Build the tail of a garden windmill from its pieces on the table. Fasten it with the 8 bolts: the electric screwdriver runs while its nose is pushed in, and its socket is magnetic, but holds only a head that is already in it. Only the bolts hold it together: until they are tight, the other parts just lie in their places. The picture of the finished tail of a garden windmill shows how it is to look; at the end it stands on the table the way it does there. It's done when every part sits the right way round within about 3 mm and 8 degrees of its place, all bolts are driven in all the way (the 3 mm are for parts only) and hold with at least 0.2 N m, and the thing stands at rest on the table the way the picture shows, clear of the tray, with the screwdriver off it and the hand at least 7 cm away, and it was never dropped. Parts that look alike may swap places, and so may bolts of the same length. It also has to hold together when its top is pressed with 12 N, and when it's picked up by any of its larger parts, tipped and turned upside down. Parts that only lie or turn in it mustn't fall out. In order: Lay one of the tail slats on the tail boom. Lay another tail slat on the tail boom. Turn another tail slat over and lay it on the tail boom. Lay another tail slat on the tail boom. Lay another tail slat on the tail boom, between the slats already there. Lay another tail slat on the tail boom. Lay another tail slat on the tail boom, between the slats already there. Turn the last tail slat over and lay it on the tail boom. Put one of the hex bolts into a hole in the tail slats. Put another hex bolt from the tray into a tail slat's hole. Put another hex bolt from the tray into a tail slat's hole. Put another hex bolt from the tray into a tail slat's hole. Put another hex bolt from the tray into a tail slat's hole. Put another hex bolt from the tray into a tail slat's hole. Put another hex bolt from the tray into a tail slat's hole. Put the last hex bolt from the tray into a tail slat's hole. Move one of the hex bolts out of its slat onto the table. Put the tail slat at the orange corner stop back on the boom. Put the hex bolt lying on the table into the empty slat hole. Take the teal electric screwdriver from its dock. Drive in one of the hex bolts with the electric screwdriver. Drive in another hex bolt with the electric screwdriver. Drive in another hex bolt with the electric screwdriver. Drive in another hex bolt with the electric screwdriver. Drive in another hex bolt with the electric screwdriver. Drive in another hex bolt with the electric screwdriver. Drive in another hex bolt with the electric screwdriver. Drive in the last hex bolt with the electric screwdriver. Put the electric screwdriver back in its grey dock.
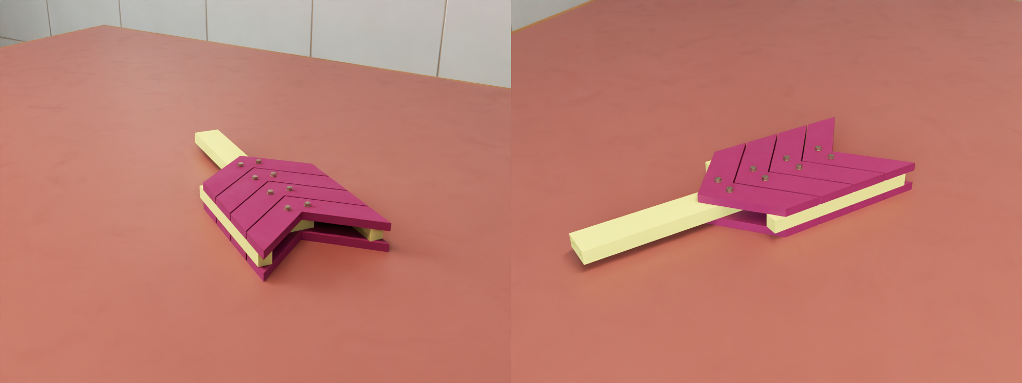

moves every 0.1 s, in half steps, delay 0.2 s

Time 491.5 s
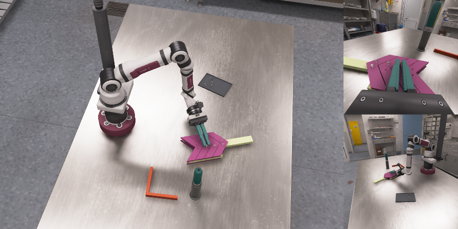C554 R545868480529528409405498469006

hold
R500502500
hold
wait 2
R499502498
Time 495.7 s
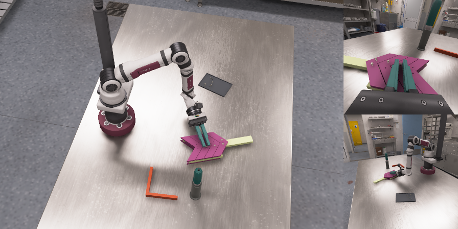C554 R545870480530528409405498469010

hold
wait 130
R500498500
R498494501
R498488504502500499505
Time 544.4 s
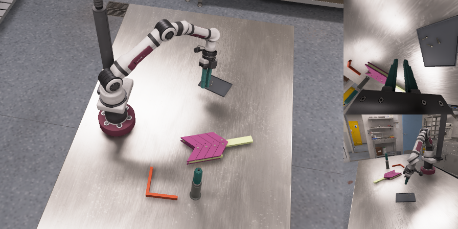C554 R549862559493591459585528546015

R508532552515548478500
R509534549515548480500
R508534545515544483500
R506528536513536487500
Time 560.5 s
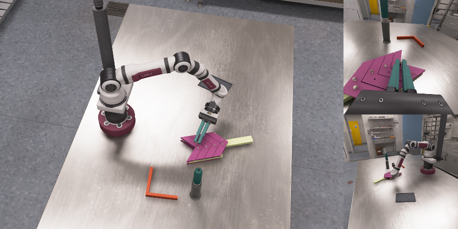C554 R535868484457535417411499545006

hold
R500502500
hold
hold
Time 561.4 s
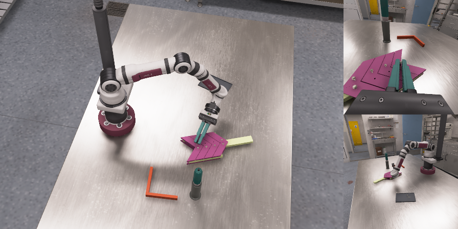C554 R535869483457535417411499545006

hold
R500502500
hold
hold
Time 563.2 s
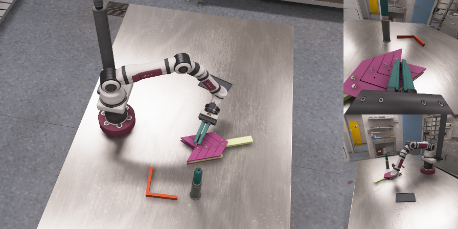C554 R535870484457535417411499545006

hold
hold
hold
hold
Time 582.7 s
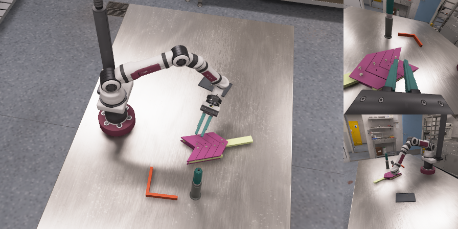C554 R538862493460548422408480535015

R520482586543476522500
R522488588545474521500
R521492591546474519500
R521496593544472516500
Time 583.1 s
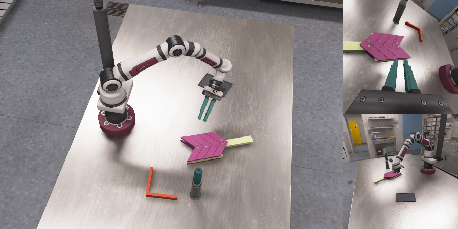C554 R541857509463563432409459512015

R521502596544468513500
R523508597543466512500
R526514597543466512500
R525518598543464509500
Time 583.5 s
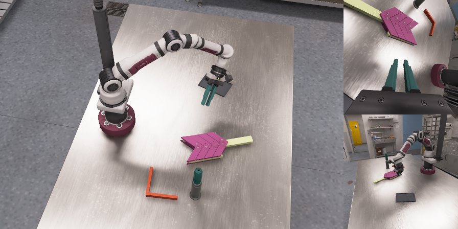C554 R546856529467578447417450477015

R523522599543464506500
R524526594541462503500
R526530590541460500500
R526532584540460499500
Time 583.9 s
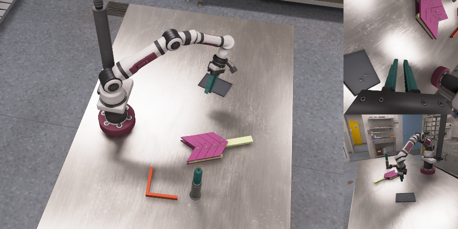C554 R551859550473589465432456442015

R525534580539460497500
R523540574537460496500
R520542566536462494500
R517536553531470493500
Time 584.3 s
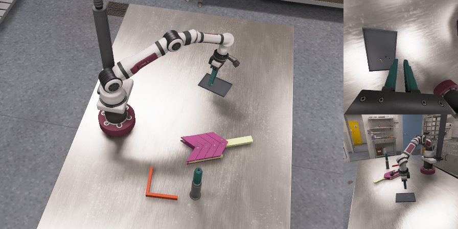C554 R556866568480597484454476414015

R514530537523478494500
R509518521513486494500
hold
hold
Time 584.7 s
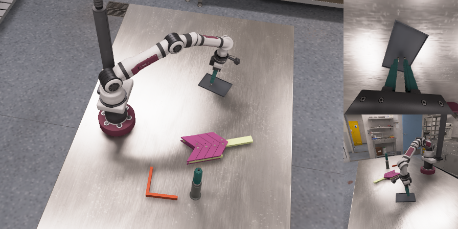C554 R559873579485599500476497403015

R502500499
hold
hold
hold
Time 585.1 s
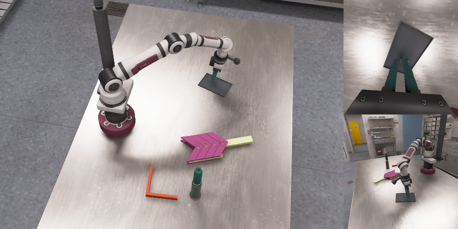C554 R560874580486599502478499402015

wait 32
R500500500501500502495
hold
hold
hold
R500500500498502497500
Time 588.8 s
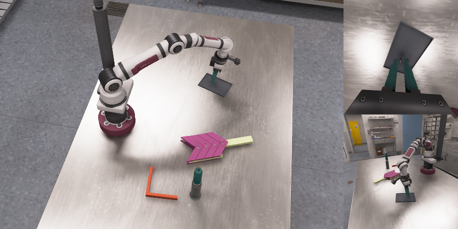C554 R560874580486599503478500402010

R500502500498502491500
R498504501497502487500
R497506500496504483500
R498508501496504483500
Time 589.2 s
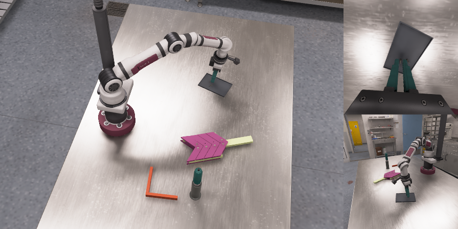C554 R560874580489599502477500403010

R498508501
R500508500498502497500
R499508498
R499506498500500500500
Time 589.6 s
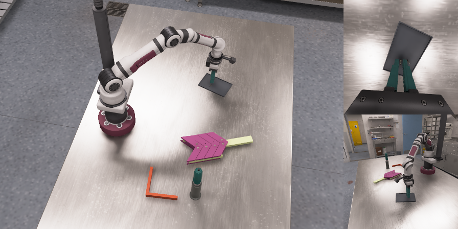C554 R559876580499600500475500403010

hold
R501502502
R502500506
R502498509
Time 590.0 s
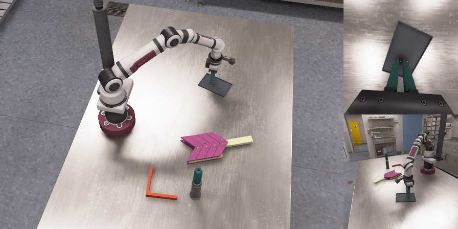C554 R559878580499600500474499403010

R500498510
R502496509500500503500
R504492505502498509500
R502490499504494515500
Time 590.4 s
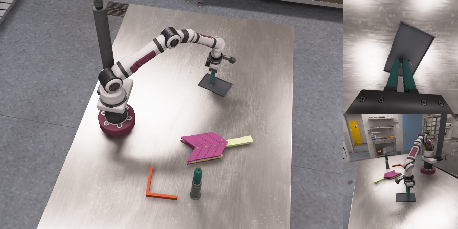C554 R559877582499600500474499403010

R502492496505494516500
R502496496505494516505
R502498499
hold
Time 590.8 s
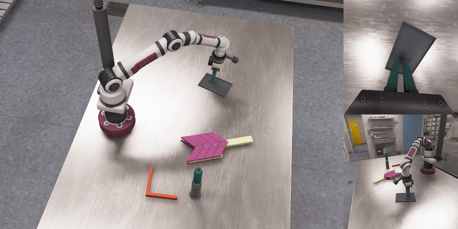C554 R560875582490600502477499403010

hold
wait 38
R500500500500500500497
hold
R500502500
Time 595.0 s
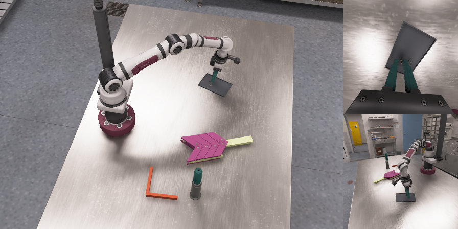C554 R560875582486599503479500402015

R499508498500498500500
R498514497500494500500
R499514498
R500512500
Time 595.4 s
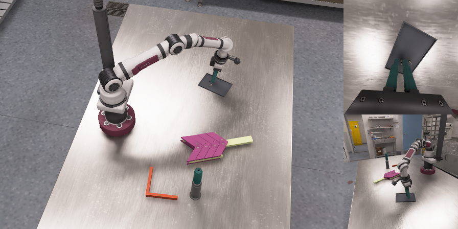C554 R560876582486599503479500402012

R500508500
R498506501
hold
hold
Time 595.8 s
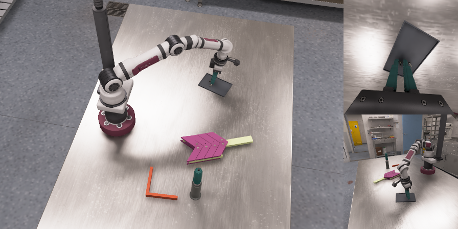C554 R560878581486599502481500402012

R500504500500498500488
hold
hold
hold
hold
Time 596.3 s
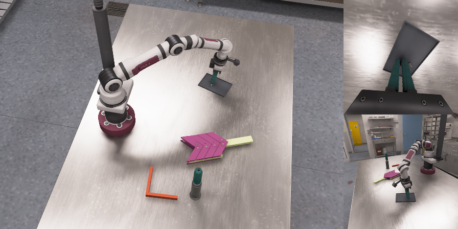C554 R560878581486599502482500402006

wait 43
R499498498498502501500
R498488494497504500500
R499478483492506496500
R498472466483514491500
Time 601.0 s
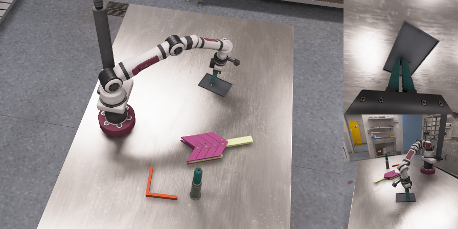C554 R560878581486599502481499402006

R498472446472522487500
R498472424465526482500
R496474408463530479500
R494476400460532476500
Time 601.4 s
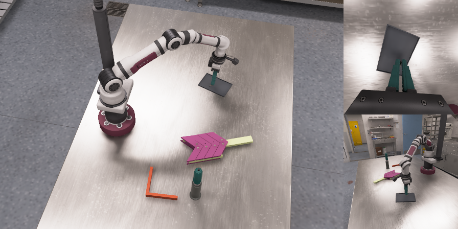C554 R559872570495599486466485407006

R492478394459532474500
R494480387459532471500
R494482384461530467500
R492484384464528465500
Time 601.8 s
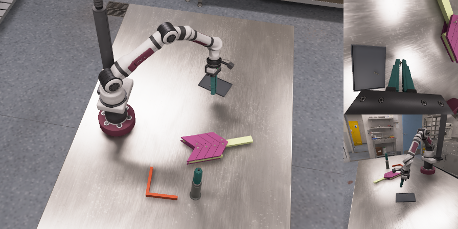C554 R558868551506592462444472422006

R490486385466528463500
R493490385464526462500
R494492387465524459500
R493492388468522457500
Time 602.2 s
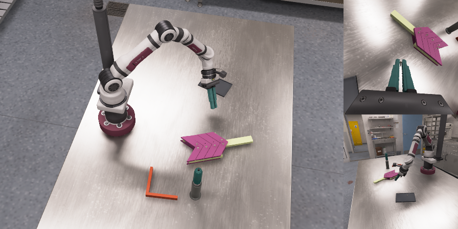C554 R556865526518577439422473443006

R491494392469520455500
R491500399468518454500
R493504411471516454500
R497504428475512459500
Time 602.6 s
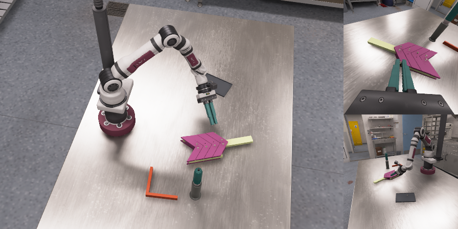C554 R555864502528553420408490461006

R498506446481508467500
R497508467487504477500
R498510481493502488500
R499508493
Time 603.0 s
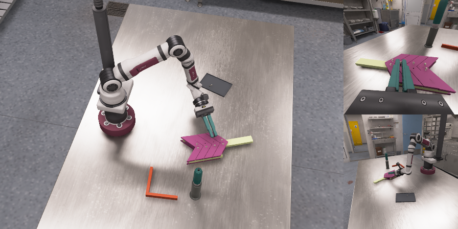C554 R554866488533532411405510469006

R500504497
hold
hold
hold
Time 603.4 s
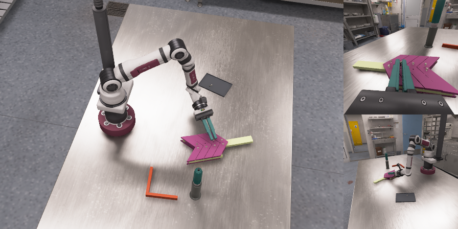C554 R554867487533529410406512469006

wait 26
R499502498
R499504498
R500506500
R501506502
R500504500
R500504500
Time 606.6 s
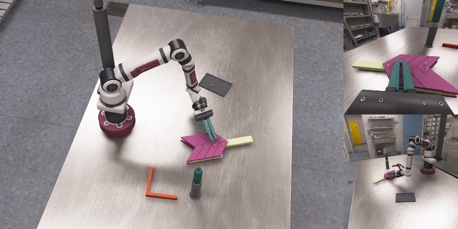C554 R554868487533529410406512469006

R500504500
R500504500
hold
hold
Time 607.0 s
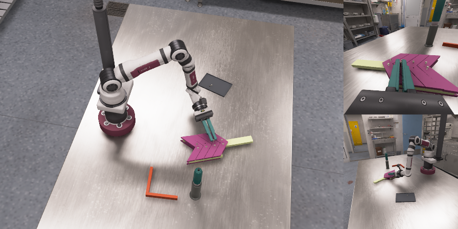C554 R554869487533529410406512469006

hold
R498500501
R500500500
hold
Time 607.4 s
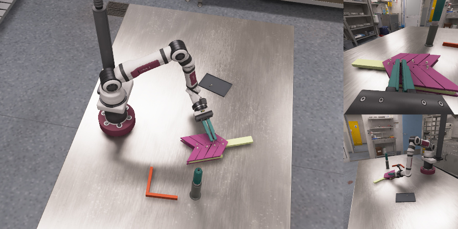C554 R554869487533529410406512469006

R501502502
hold
R500502500
hold
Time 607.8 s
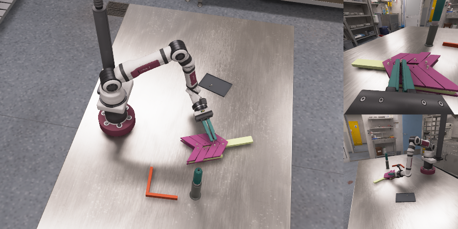C554 R554869487533529410406512469006

hold
hold
hold
hold
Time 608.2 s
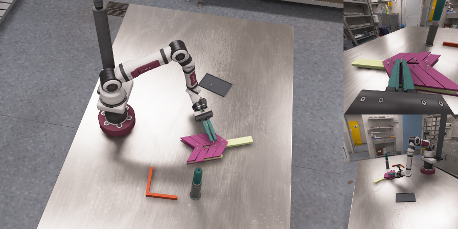C554 R554869487533529410406512469006

hold
hold
hold
hold
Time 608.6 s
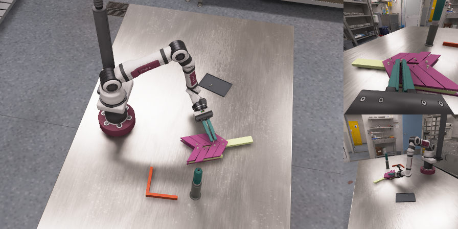C554 R554869487533529410406512469006

hold
hold
R502502499
hold
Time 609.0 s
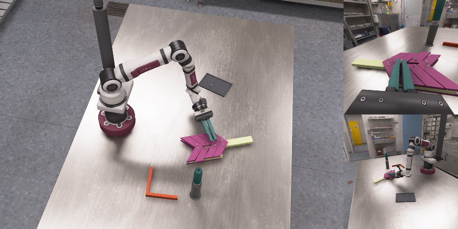C554 R554869487533529410406512469006

R500504500
hold
R500502500500500500514
R500500500500500500504
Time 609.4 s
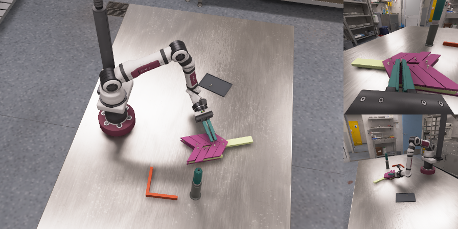C554 R554870487533529410406512469006

hold
R500500500
hold
hold
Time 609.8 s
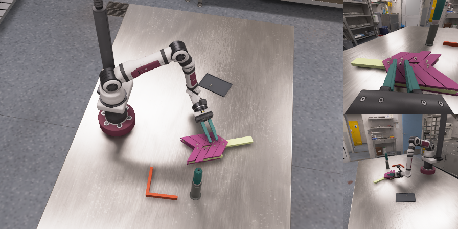C554 R554870487533529410406512469015

hold
hold
hold
hold
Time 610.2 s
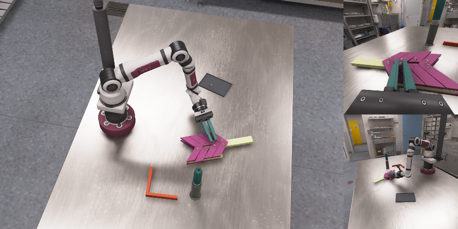C554 R554870487533529410406512469010

hold
hold
hold
hold
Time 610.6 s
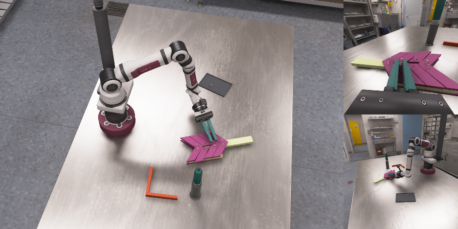C554 R554870487533529410406512469010

hold
hold
hold
hold
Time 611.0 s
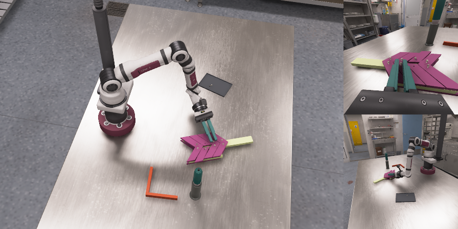C554 R554870487533529410406512469010

hold
hold
hold
hold
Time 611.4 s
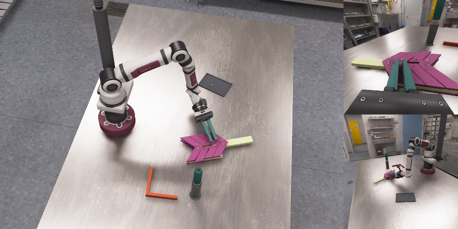C554 R554870487533529410406512469010

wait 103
R500498500
R500494503
R499488506500502497505
R497482510505504491500
R497480515512508483500
R499478518520512474500
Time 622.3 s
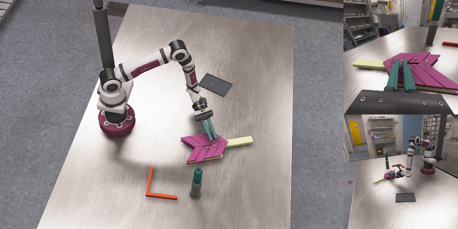C554 R554868487533529410406514470010

R500478523525516467500
R500480526528520462500
R500482526530522461500
R500484528530524461500
